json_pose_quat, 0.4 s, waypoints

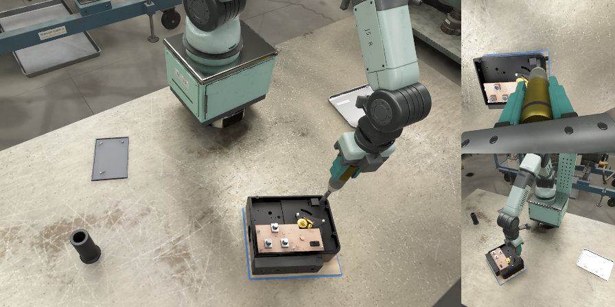R 486 -3 224, -9 2 -100, 42 91 -2, 33. Camera 662 -489 829, -46 40 -80, 57 82 8
{"arm": {"position": [0.486, -0.003, 0.224], "rotation": [0.048, -0.215, -0.975, 0.000], "gripper": 0.033}}

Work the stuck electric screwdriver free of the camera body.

{"arm": {"position": [0.490, -0.004, 0.223], "rotation": [0.054, -0.219, -0.974, 0.007], "gripper": 0.000}}
